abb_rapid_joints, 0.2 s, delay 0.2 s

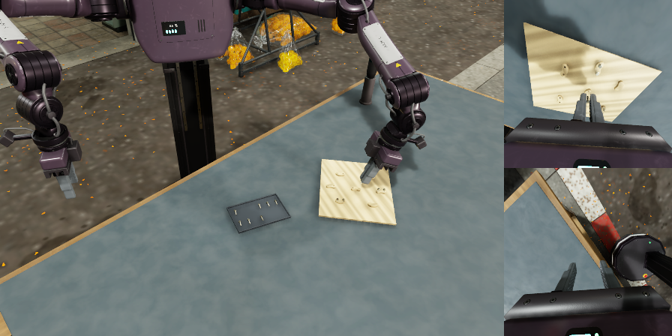R joints 113 54 -122 94 -75 12 37, 504 -330 156, 0 0 -100, -100 0 0, 44. L joints 87 49 -115 51 -69 35 -6, 538 418 52, -6 -33 -94, 98 -17 0, 6. Torso joints 702. Base. Camera 1271 -79 772, -75 18 -64, 24 97 -1
T_ROB_R: MoveAbsJ [112.6,54.3,-122.3,93.7,-75.3,12.0,37.5], vmax, fine, tool0;
T_ROB_R: g_MoveTo 44.0;
T_ROB_L: MoveAbsJ [87.4,49.2,-115.2,50.6,-69.0,34.6,-5.8], vmax, fine, tool0;
T_ROB_L: g_MoveTo 6.0;
Set_torso [701.8];
Set_base [0.0,0.0,0.0];

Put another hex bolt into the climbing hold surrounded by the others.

T_ROB_L: MoveAbsJ [85.3,47.7,-115.2,48.4,-67.4,35.2,-5.9], vmax, fine, tool0;
T_ROB_L: g_MoveTo 0.0;
